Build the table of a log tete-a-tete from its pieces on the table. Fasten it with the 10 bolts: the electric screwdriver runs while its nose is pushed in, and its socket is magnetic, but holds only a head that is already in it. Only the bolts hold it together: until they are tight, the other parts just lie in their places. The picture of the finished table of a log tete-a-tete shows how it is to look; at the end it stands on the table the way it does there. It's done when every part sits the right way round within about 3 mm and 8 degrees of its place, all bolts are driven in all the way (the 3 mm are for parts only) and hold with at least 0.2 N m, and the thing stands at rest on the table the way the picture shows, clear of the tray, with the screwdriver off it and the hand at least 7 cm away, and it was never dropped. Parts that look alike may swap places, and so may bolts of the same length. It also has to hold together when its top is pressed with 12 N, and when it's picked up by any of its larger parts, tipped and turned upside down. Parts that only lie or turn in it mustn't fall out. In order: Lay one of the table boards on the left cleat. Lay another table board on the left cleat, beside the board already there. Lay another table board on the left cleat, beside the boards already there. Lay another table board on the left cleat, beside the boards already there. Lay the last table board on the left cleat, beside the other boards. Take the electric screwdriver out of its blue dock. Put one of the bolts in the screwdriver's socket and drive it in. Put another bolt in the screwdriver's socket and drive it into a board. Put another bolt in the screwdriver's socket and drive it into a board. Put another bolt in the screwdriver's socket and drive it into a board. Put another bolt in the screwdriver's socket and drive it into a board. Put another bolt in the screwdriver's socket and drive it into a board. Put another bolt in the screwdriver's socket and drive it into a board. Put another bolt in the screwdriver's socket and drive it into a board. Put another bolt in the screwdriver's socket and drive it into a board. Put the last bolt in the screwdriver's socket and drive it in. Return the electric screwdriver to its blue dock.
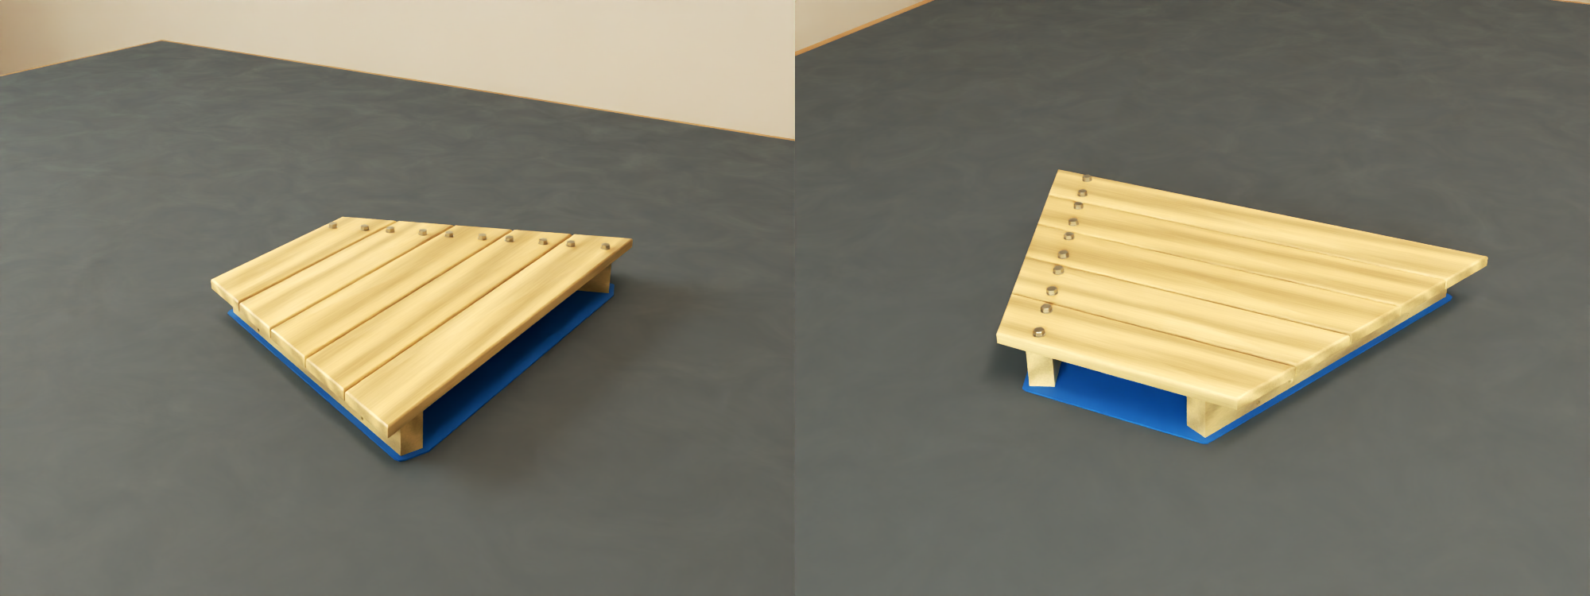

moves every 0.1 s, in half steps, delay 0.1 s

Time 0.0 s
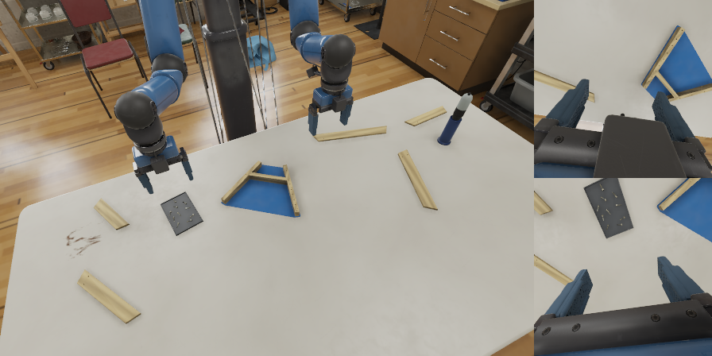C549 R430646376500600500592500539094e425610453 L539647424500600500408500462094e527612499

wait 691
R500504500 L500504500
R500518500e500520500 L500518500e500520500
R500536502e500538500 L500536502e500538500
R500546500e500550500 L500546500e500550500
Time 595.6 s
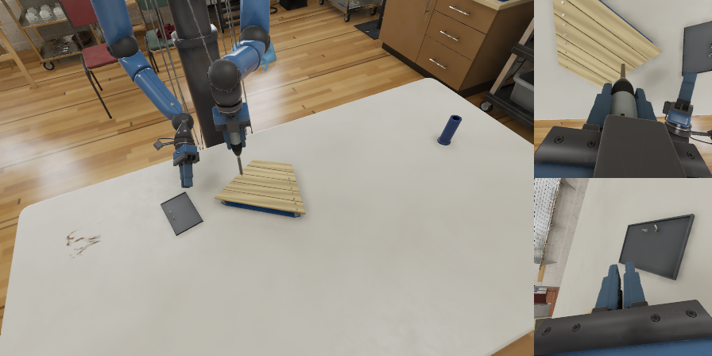C549 R424690407510547412436570531010e373612503 L473653417499600500401499484033e487611494

R489506486526526461500 L591506520
R489506486526530463500 L591508520
R487506485524532465500 L591508520
R489506486524532465500 L581510518
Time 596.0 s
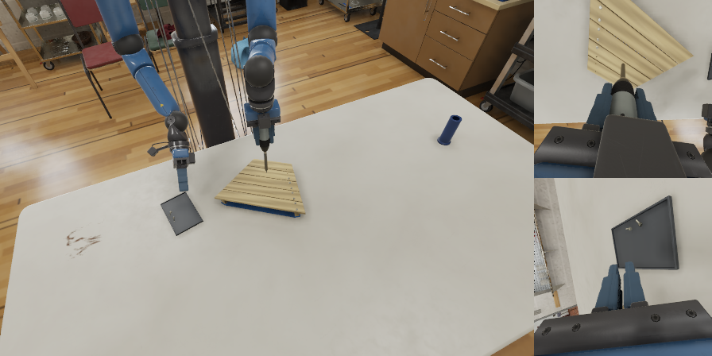C549 R422691404509561421468577556010e377612506 L493655422499600500401499484033e492613500

R490508490526534465500 L567510515
R487506489526536467500 L542512508
R487506487525536469500 L518514503
R489506486525538471500 L504512500
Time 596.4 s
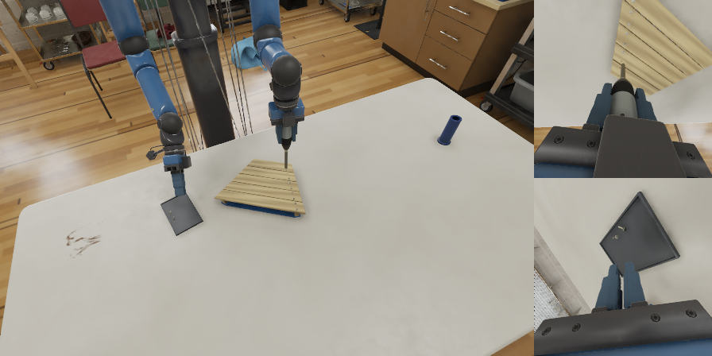C549 R419692401507573432505567574010e382613504 L508658425499600500401499484033e496613502

R487506489525540473500 L500508500
R487506489525542473500 L498504500
R487506489525542475500
R487504487523542479500
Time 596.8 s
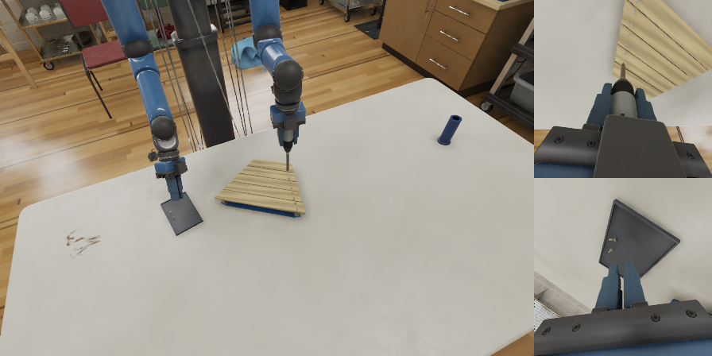C549 R416694398506584445542547577010e386615499 L509661425500600500401500484033e496613503

R487504487523544479500 L500498500
R487504487523546481500
R485504487523546483500
R487502487523546485500
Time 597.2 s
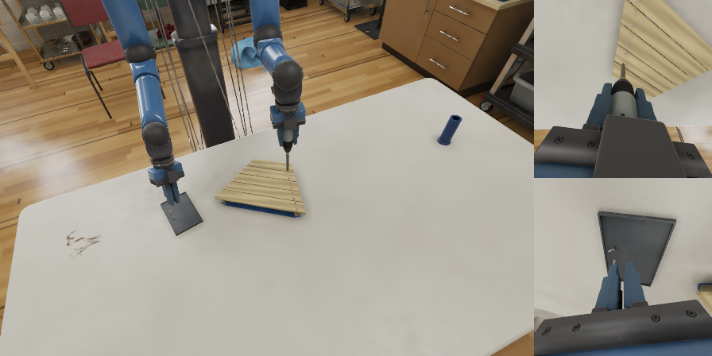C549 R414695395504591460573525564010e390616492 L509661425500600500401500484033e496613503

R487502487523546487500
R489502486522548489500
R489502488522548491500
R489502488522548493500
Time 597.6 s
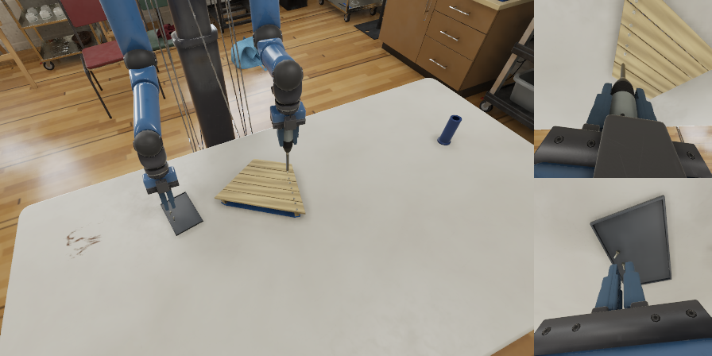C549 R411696392502597475593507535010e393616481 L509661425500600500401500484033e496613503

R489502486522550495500
R489502486522546497500
R490504490520542497500
R492510494514534499500
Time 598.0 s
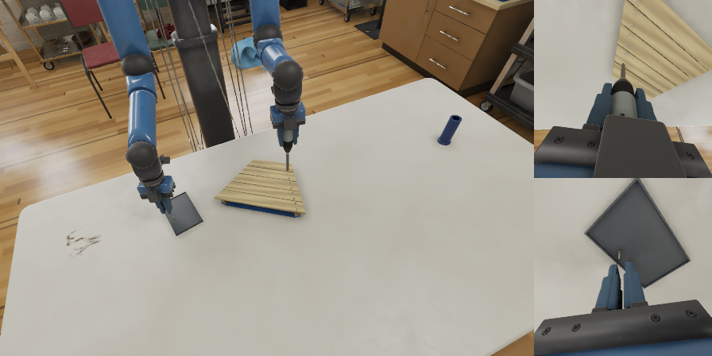C549 R408696389500600491600500499010e395615469 L509661425500600500401500484033e496613503

R496516496510524500500
R498514498506514500500
R498510500
R500506500
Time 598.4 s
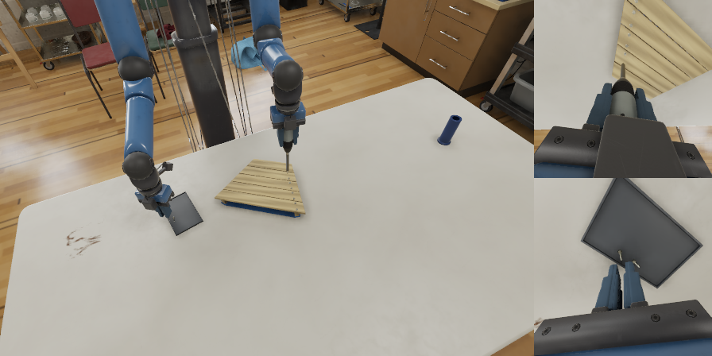C549 R407699388500600500598500479010e396613462 L509661425500600500401500484033e496613503

hold
R500500500
hold
hold
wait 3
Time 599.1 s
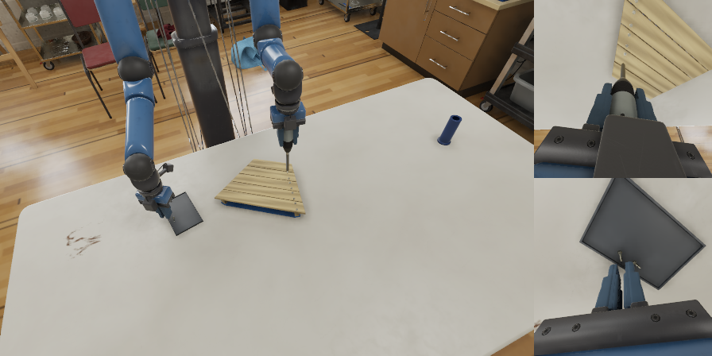C549 R407700388500600500598500479010e396613462 L509661425500600500401500484033e496613503

hold
hold
hold
hold
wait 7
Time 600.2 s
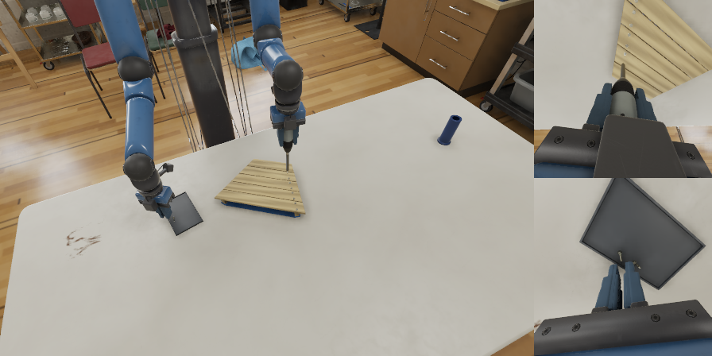C549 R407700388500600500598500479010e396613462 L509661425500600500401500484033e496613503

hold
hold
hold
hold
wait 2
